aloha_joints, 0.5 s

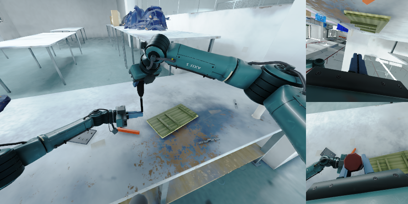R joints 97 21 -81 88 -109 71 41, 590 5 1065, 57 31 -76, 48 -88 0, 30. L joints 60 30 -76 67 -20 44 80, 577 9 895, 17 -98 -11, 99 17 -1, 2. Torso joints 344. Base. Camera 117 -9 1289, 82 -8 -57, -10 -99 0
[1.049, 0.527, -1.325, 1.167, -0.354, 0.771, 1.395, 0.02, 1.698, 0.373, -1.414, 1.537, -1.905, 1.234, 0.720, 0.27, 0.344, 0.000, 0.000, 0.000]

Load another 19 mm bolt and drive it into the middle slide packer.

[1.068, 0.540, -1.329, 1.193, -0.354, 0.760, 1.417, 0.03, 1.699, 0.375, -1.415, 1.543, -1.913, 1.232, 0.725, 0.00, 0.344, 0.000, 0.000, 0.000]
